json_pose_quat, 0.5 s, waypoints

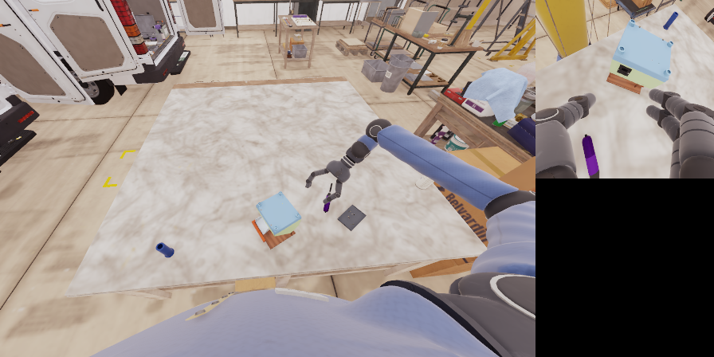R 603 -281 243, -25 60 -76, 72 64 27, 86, tips 0 -60 177, 15 49 178, -15 49 178. Base. Head -4 51. Camera 132 -14 957, 62 -4 -78, -7 -100 0
{"arm": {"position": [0.603, -0.281, 0.243], "rotation": [0.242, -0.347, -0.872, -0.248], "gripper": 0.086, "thumb": [0.000, -0.060, 0.177], "index": [0.015, 0.049, 0.178], "middle": [-0.015, 0.049, 0.178]}, "base": [0.000, 0.000, 0.000], "head": [-0.066, 0.896]}

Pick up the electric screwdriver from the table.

{"arm": {"position": [0.666, -0.355, 0.174], "rotation": [0.097, -0.341, -0.929, -0.106], "gripper": 0.071, "thumb": [0.000, -0.050, 0.176], "index": [0.015, 0.042, 0.177], "middle": [-0.015, 0.041, 0.177]}, "base": [0.000, 0.000, 0.001]}
